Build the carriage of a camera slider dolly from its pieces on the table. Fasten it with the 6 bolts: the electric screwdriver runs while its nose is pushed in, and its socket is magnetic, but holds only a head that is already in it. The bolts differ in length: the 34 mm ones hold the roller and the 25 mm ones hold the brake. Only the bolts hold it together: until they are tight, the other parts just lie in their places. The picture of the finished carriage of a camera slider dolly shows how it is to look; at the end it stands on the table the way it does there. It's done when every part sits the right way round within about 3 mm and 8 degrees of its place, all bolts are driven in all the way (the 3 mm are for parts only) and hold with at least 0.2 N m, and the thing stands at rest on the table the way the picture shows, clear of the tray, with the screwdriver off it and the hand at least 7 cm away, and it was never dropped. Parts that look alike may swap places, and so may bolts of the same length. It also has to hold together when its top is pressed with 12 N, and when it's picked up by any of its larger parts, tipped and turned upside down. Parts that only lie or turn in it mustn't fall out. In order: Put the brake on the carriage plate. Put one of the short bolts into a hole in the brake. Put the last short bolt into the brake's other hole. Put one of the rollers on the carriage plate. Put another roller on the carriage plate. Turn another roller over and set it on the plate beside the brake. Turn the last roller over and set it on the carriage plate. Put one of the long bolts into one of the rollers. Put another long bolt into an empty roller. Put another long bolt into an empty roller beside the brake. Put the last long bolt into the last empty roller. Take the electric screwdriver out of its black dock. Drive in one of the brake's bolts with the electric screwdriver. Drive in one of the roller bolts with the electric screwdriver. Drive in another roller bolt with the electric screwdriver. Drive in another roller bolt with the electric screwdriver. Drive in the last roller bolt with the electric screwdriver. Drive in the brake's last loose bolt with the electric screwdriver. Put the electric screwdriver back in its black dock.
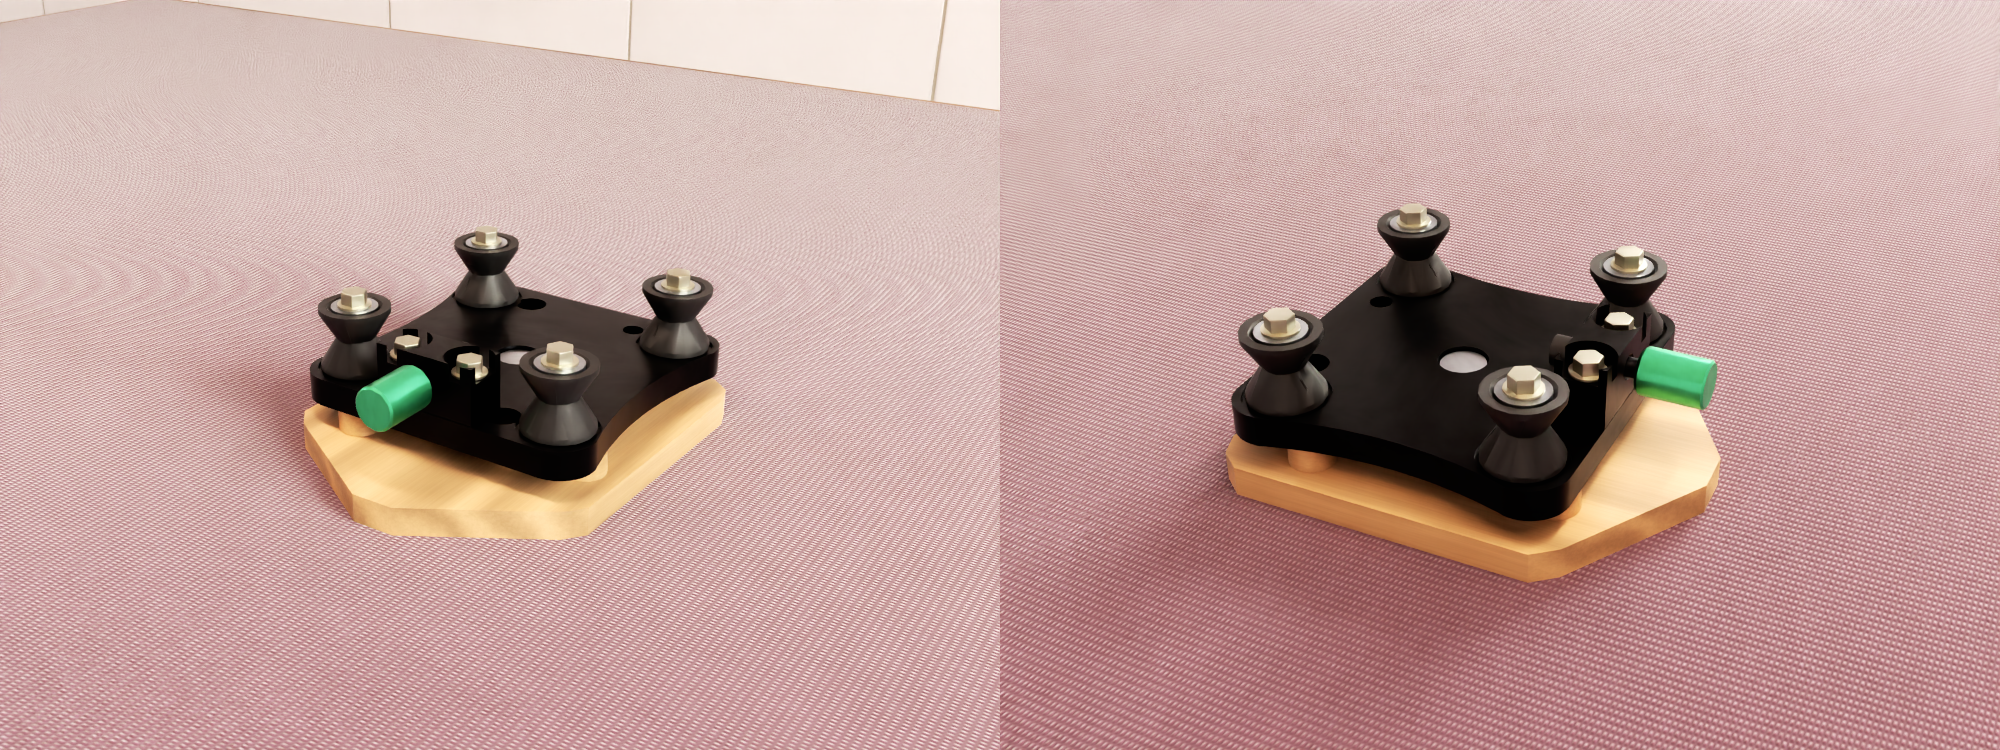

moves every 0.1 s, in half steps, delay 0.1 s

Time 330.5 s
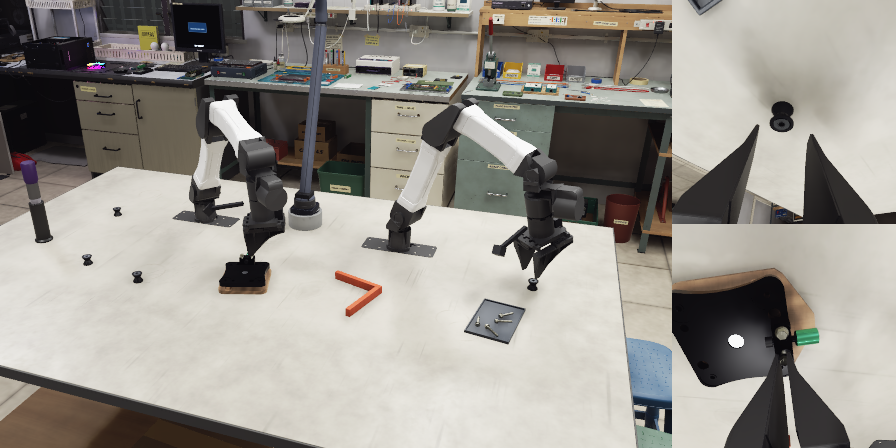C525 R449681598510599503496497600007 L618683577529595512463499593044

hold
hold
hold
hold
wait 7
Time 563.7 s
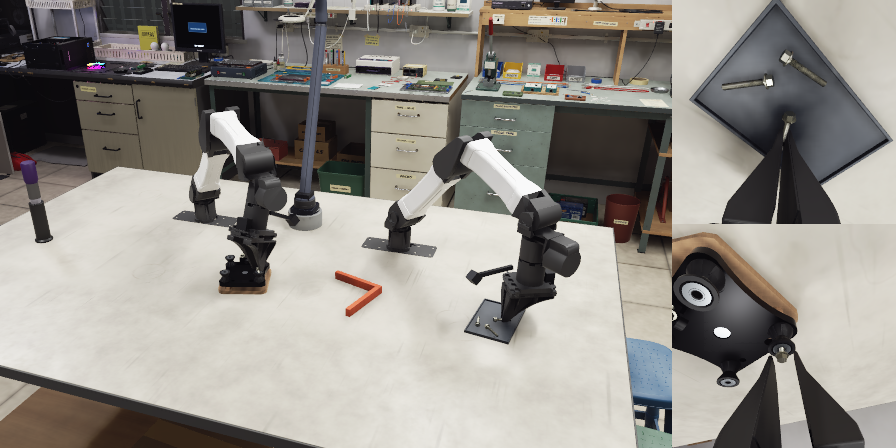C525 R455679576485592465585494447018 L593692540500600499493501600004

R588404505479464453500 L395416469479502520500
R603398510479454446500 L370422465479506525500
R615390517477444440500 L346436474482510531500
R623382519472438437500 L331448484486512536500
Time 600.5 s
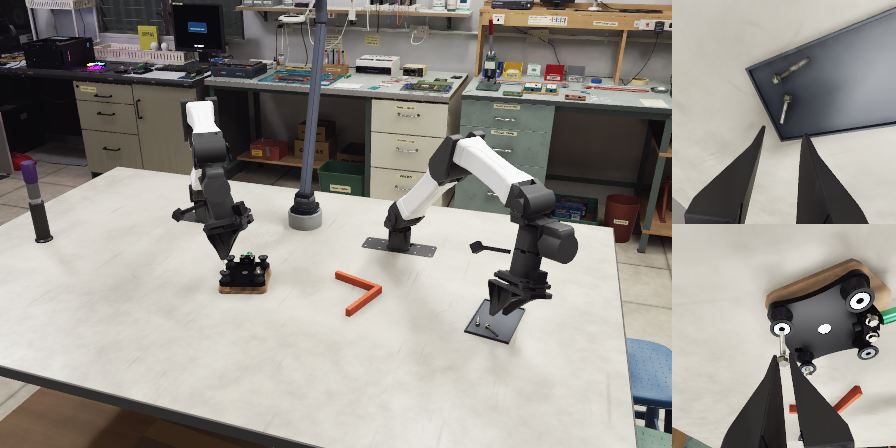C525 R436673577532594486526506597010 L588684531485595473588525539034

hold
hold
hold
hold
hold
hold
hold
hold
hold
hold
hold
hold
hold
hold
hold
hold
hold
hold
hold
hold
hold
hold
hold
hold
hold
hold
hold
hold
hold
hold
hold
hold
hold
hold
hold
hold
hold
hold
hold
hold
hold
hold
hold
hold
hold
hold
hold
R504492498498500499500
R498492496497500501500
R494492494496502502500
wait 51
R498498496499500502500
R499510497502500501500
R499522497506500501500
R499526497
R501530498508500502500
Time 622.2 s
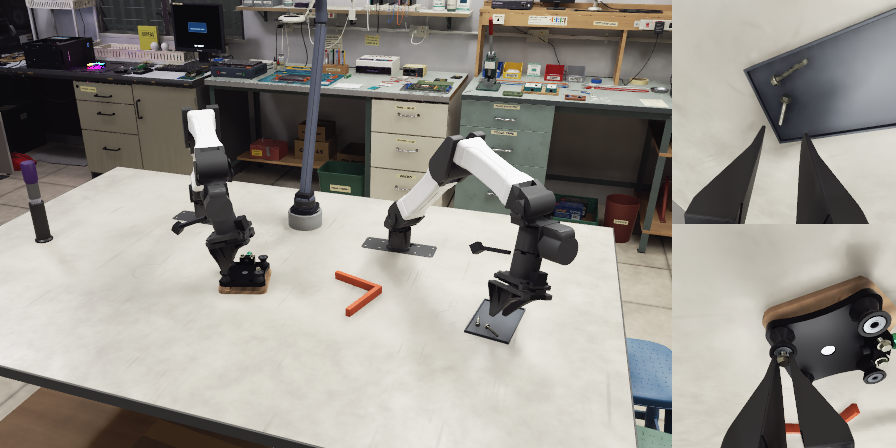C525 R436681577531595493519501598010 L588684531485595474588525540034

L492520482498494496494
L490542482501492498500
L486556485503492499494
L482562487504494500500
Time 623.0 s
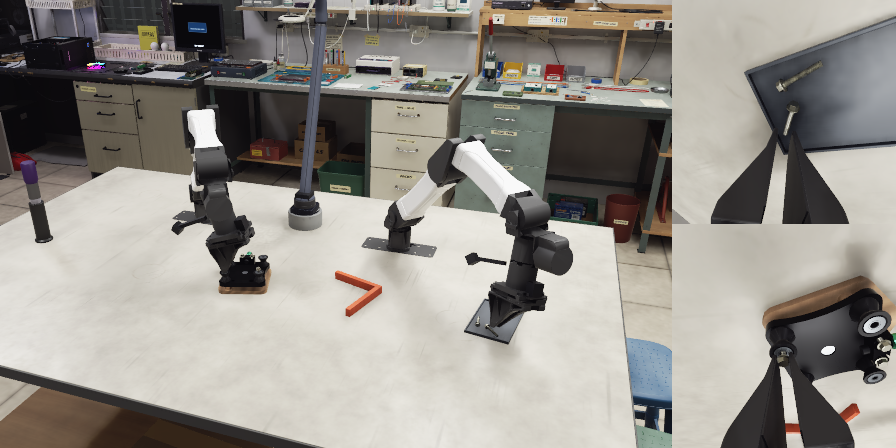C525 R436681577531595493519501598010 L585690528486595473588525541013

L495540501506498501500
L496534500
hold
L496530502506498501496
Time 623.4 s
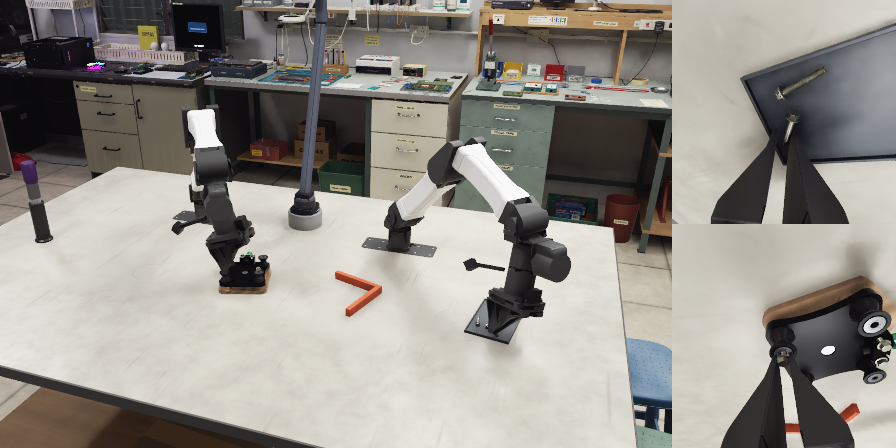C525 R436681577531595493519501598010 L585693528485595473588525541013

hold
L495528501506498501497
hold
hold
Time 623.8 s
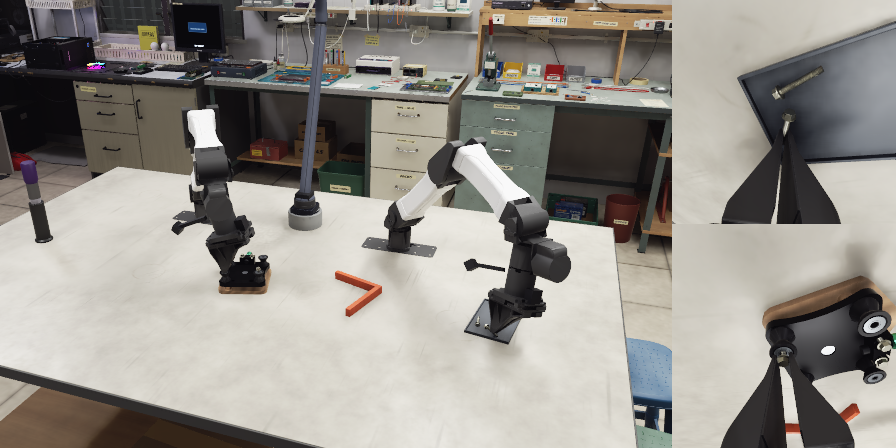C525 R436681577531595493519501598010 L585693528486595473588524542004

hold
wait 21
R502522501504500500508
hold
L493526500
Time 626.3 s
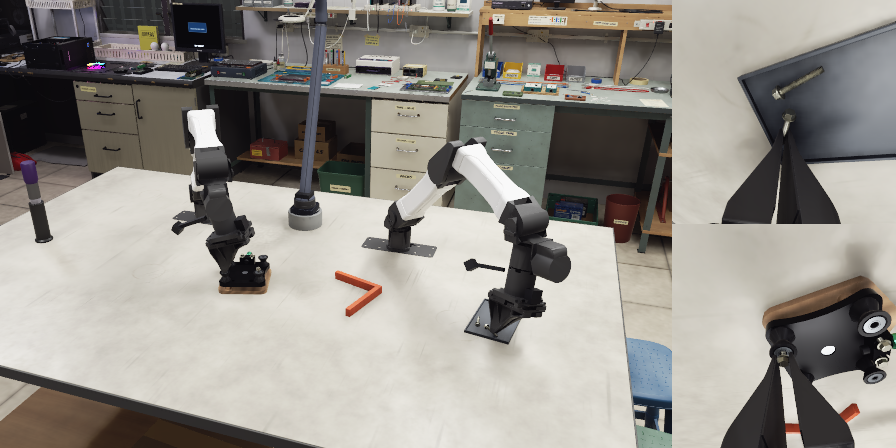C525 R436681577531595493519501598010 L585693528486595473588524542004

R503500499500500500500 L494500499502498501500
R503472495492500498500 L494464494497498501500
R501454491486498496500 L484442491494496503500
R501442487481496496500 L471426485492492509500
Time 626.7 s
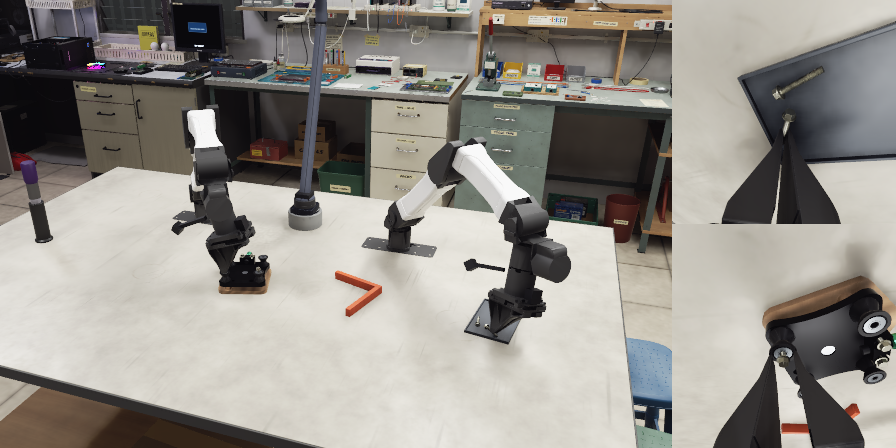C525 R436681577531595493519501598018 L585693528486595473588524542004

R507430481473488498500 L449414477491488516500
R514422473462476501505 L424404471489486519500
R529418463454462503500 L391408475492486525500
R547418456446450505500 L362420486498486531500
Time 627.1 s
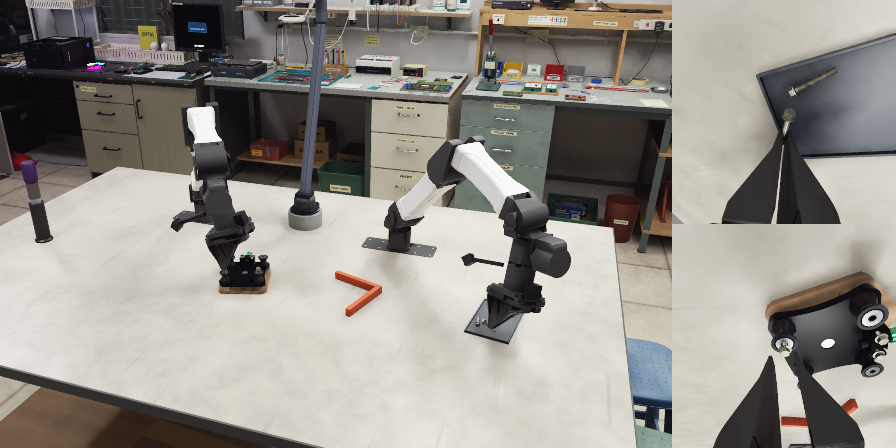C525 R436677576531594489517506598022 L582688527484595473585528545004

R569422455442440508500 L342428493500488535500
R587422454438434510500 L330436502503488539500
R596420455437432512500 L325444513509488540500
R602414458433430512500 L328446520511486541500
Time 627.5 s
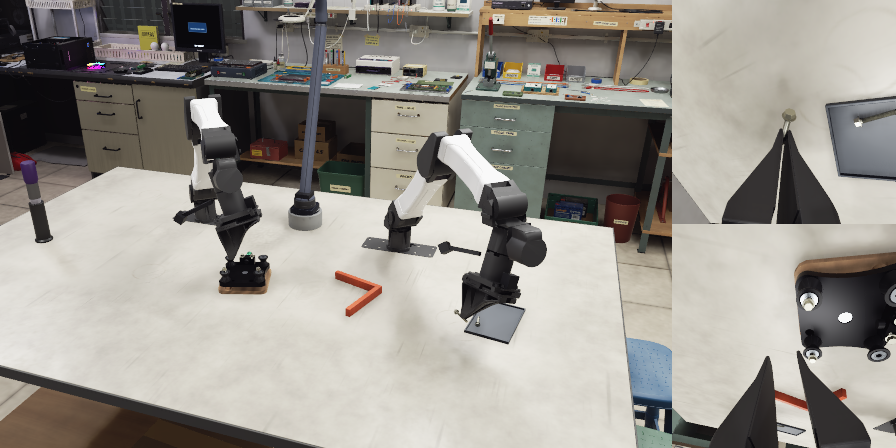C525 R444668571534591477495527596023 L564680525474592471580537547004

R605408460430430512500 L333442523513486540500
R607402463430430512500 L339440528515486541500
R610394472428434511500 L341438534516486540500
R614386479429438509500 L341438546521486540500
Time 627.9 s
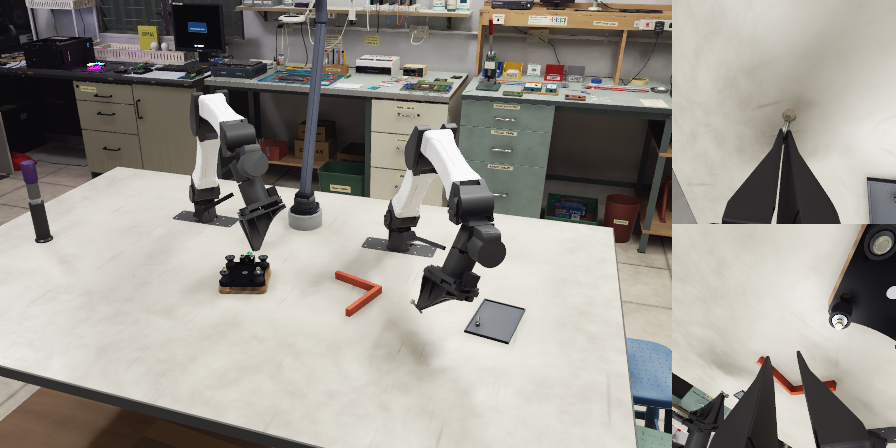C525 R458660567539585466466548581023 L541676528460589477572546552004

R614410488438444507500 L340438559523486539500
R612446494451452508500 L342436567526488539500
R596480494463464508500 L346432572529488538500
R575506495475474506500 L350430574530488536500
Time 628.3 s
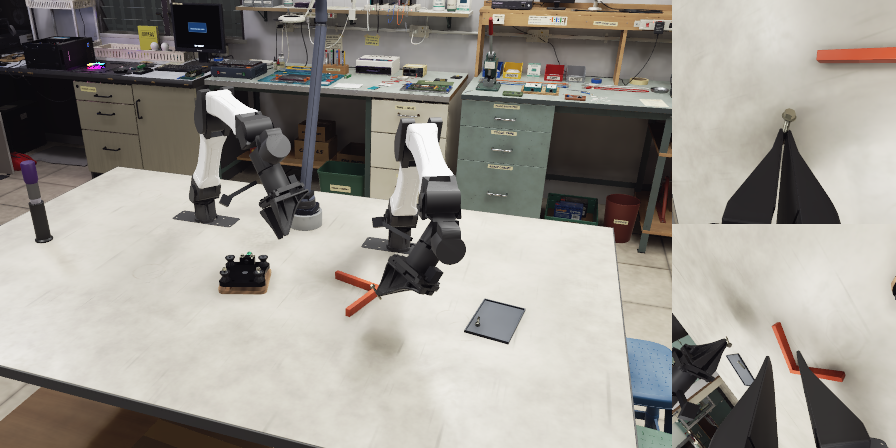C525 R473651566546578457447563557023 L522672534449585485564549559004

R552522491484484507500 L358430576532490533500
R530536488 L365434583533494531500
R517544487498496508500 L383442584530498524500
L405450583526500520500
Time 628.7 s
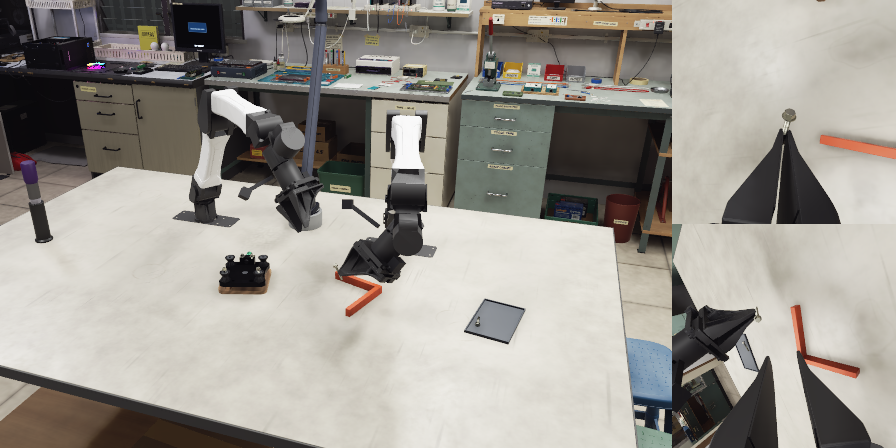C525 R484647566552572454440569541023 L500665546438578497556548568004

L431460571519500516500
L453466551512500512500
L472472532
L482478515502498508500
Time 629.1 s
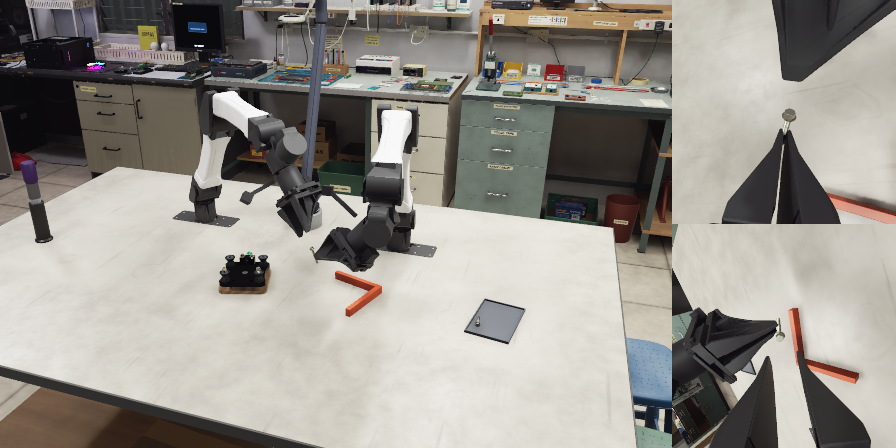C525 R484650565551573454439568541023 L488661557433574507555543572004

hold
L491484507
hold
hold
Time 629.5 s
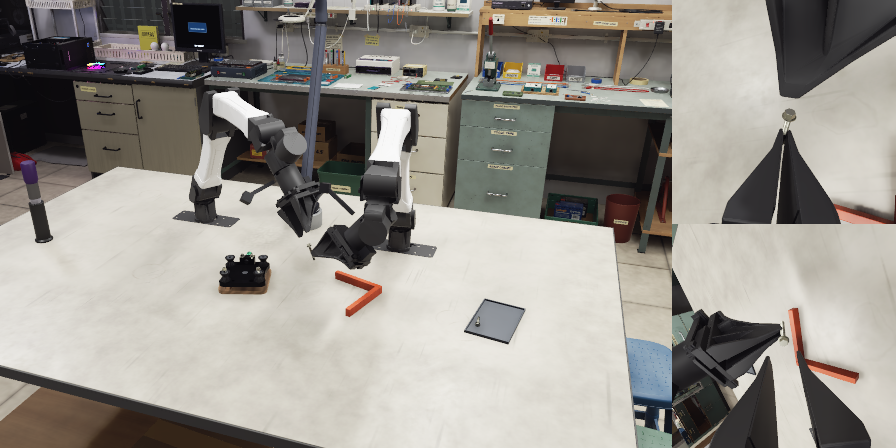C525 R484650565551573454439568541023 L487661558433573508554542573004

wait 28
R507522492
R508516486498496499500
R511516481498496496500
R512520475
R518526473
R520530470498496496500
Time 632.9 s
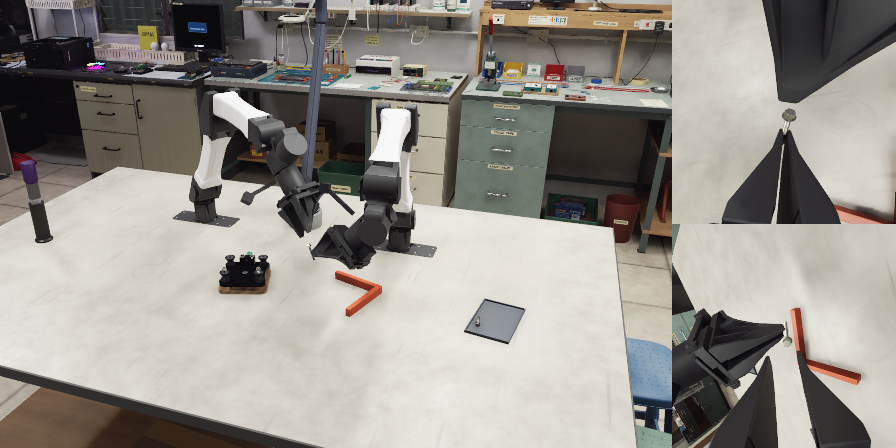C525 R485650564551572453440569540023 L487661558432573508554542573004

R524528470498496496500
R530520476496494495500
R533512480
R526504480495498497500
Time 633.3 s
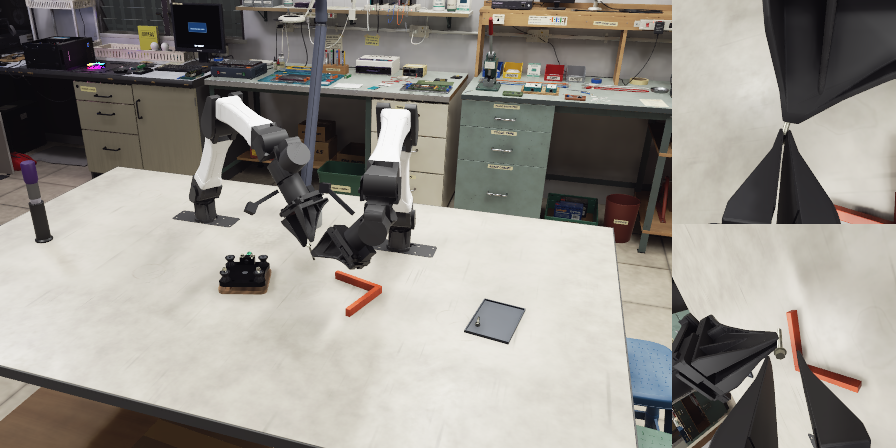C525 R486655563551573455440568541023 L487661558432573508554542573004

R520502482495502497500
hold
R512502484497504498494
hold
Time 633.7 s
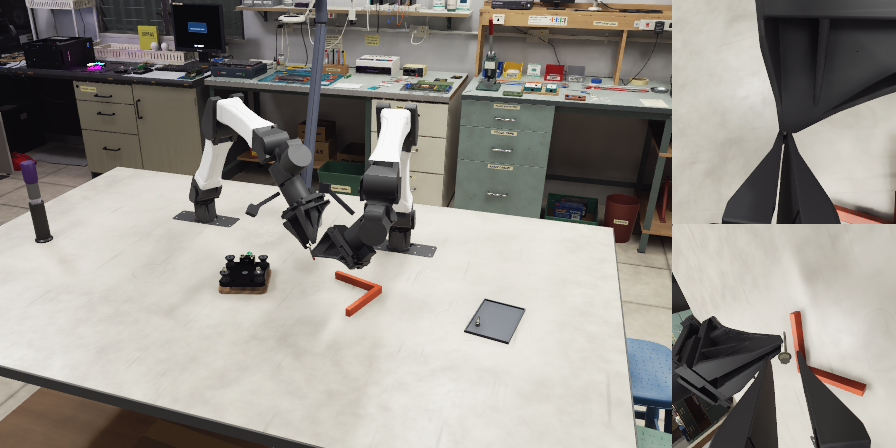C525 R488655562552572454440569540023 L487661558432573508554542573004

R511502486497502498494
hold
R510500487497502498496
hold
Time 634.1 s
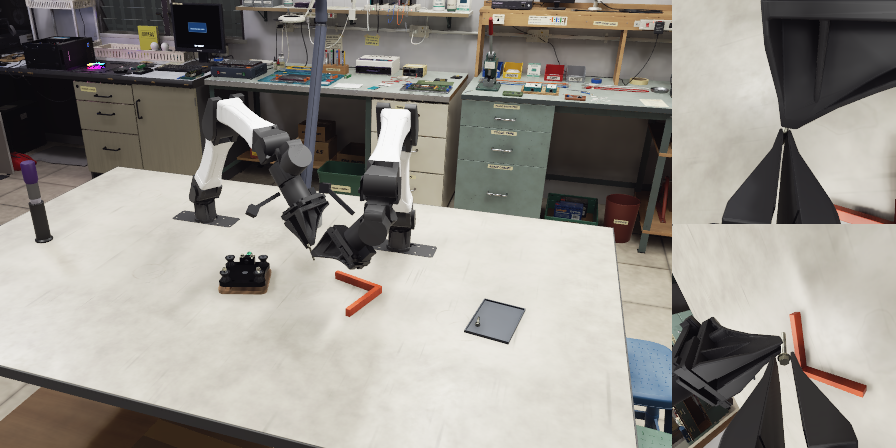C525 R488655562552572454440569541011 L487661558432573508554542573004

R510500487497502498497
hold
R512500488497502498497
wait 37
L493484508500500504515
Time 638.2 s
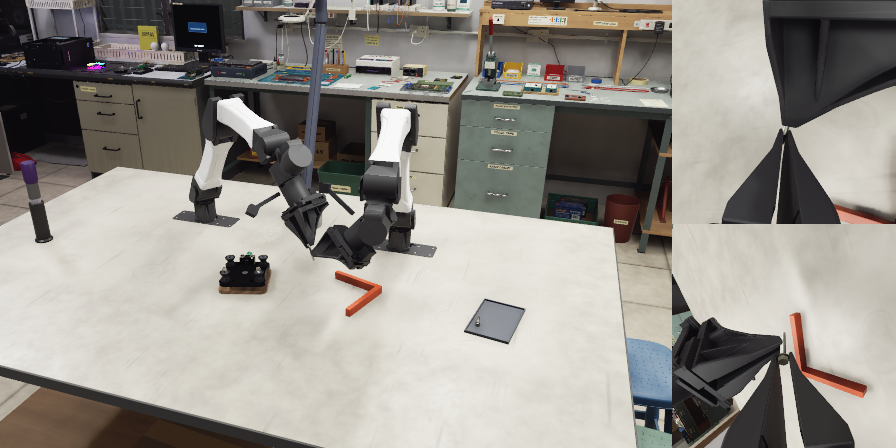C525 R488655562552572454440569541010 L487661558432573507554543572004

L493484508500500504514
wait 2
R510498492 L496484507
R506494497 L506484506498504503500
R501488503499500497500 L516484505496508500500
R494484510501500498500 L527486502492512498500
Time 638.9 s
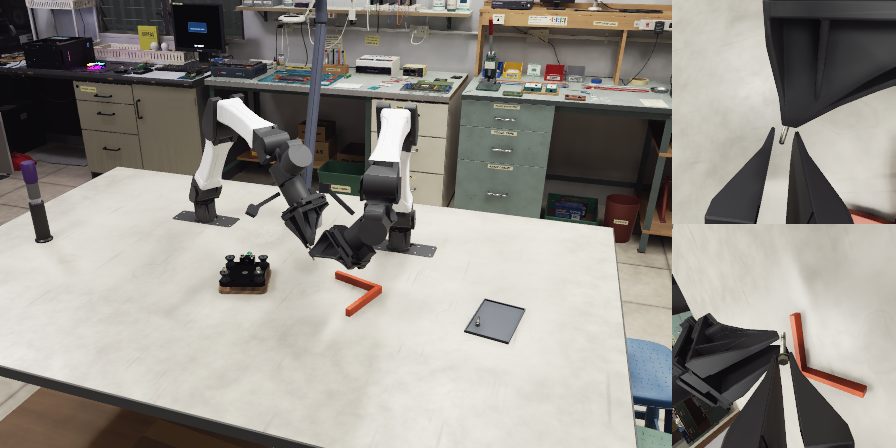C525 R488655562552572454440569541010 L487661558432573507554543572018

R486482520505502499500 L541486497484520495516
R474484529512508495500 L567492481471524490500
R461488542522516494500 L593508469458530485500
R448494557533524492500 L620530457450536478500
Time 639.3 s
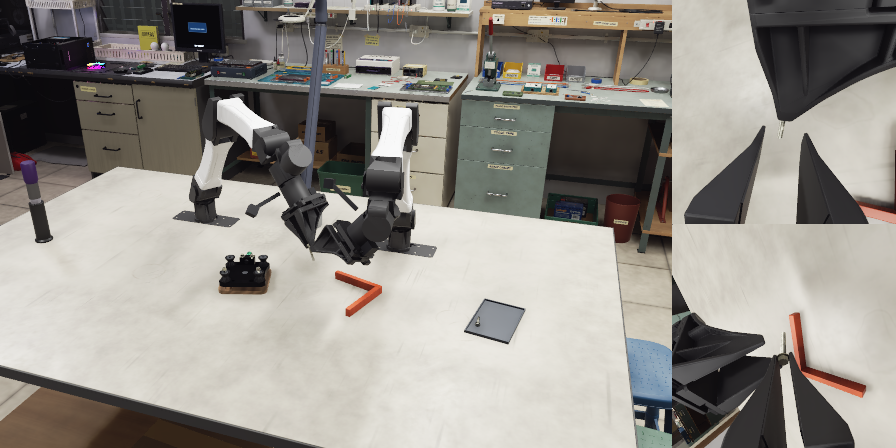C525 R487655562551573454440568541010 L490658558433574507558546567034

R437500572544532493500 L636548450445542472500
R425512584552542494500 L649560444442546468500
R413526593562548497500 L655566445441550465500
R407536603567554500500 L658562449442552464500
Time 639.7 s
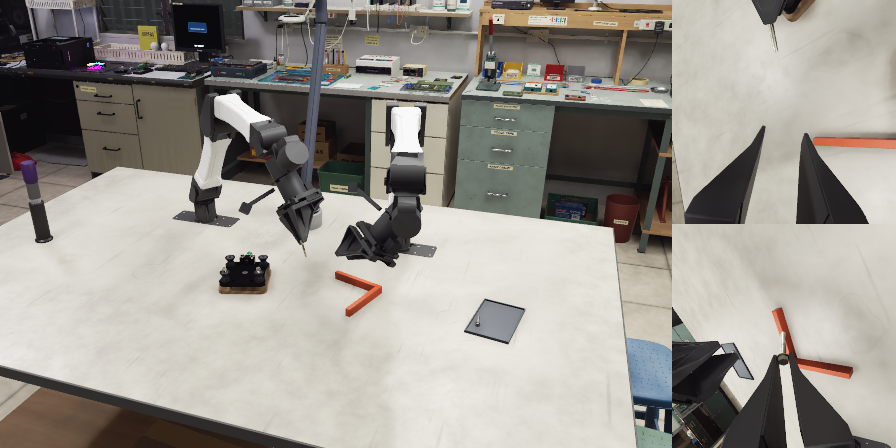C525 R482656568549577459446563556010 L506661551440580497569554548034

R405540611571558502500 L662558454446554461500
R407538619570560504500 L664554458450554459500
R412528622566560506500 L669552461453556458500
R418516616559556507500 L674548468458556457500
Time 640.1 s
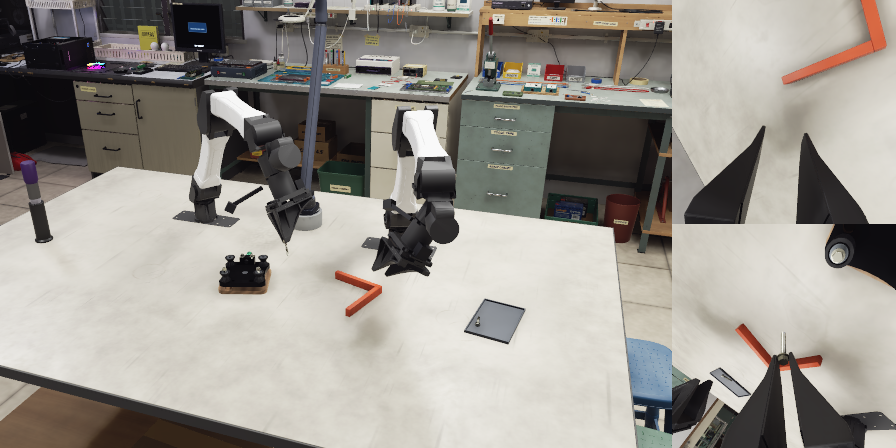C525 R472662579540587472462544581010 L527667546450586488583551522034

R428508602550550506500 L677544475461556456500
R440506583539542504500 L684538479466558455500
R453508565528532503500 L685536481469556454500
R465514547521524501500 L681534481473552456500
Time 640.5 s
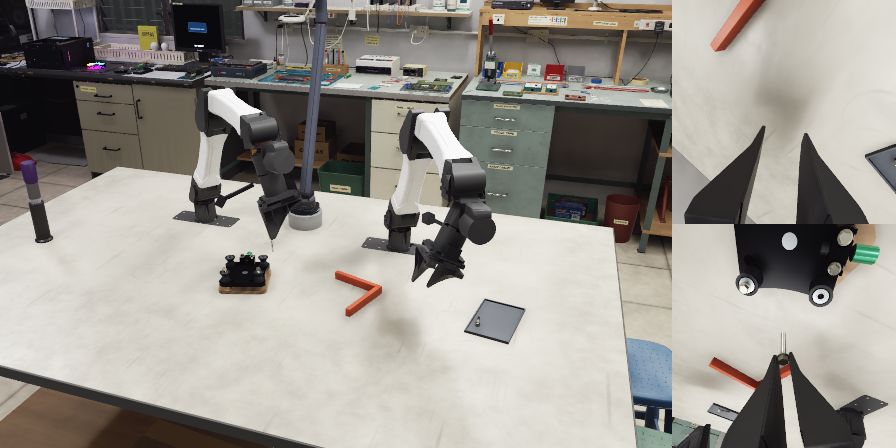C525 R463665591532594485479522595010 L549673543462591482592538496034

R476516532 L668540487479546460500
R483510520 L644550499487538467500
R488504512 L617556506494528475500
L585558509497520482500
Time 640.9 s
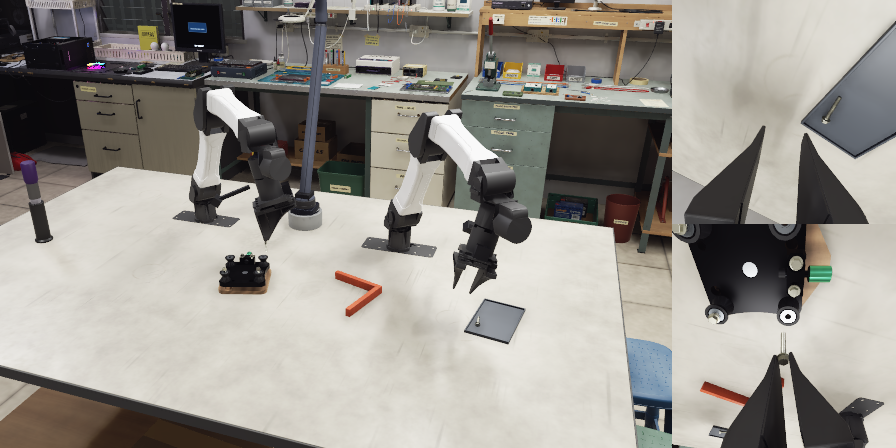C525 R459670596528596492487512598010 L572676542474594478595521477034

L557556510502514489500
L532554512
L518548513
hold
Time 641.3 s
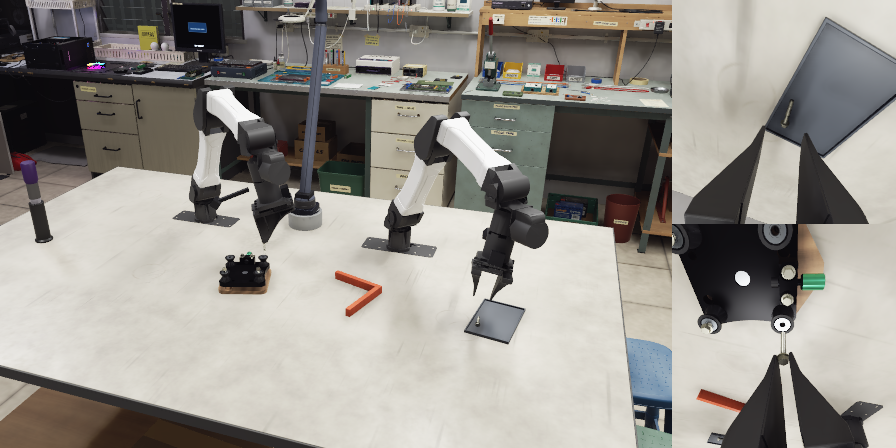C525 R458671597528596493488511599010 L582681543479595477594514470034

hold
L511522504504502498500
hold
hold
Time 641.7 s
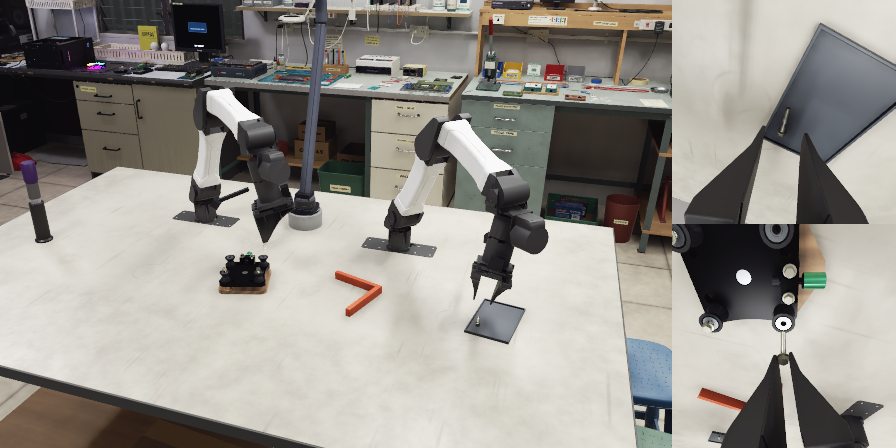C525 R458671597528596492488511599010 L582684544479595478594514469034

L509520505
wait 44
R497496498498506499500
R492510493501510505500
R491516492502512508500
R489518491
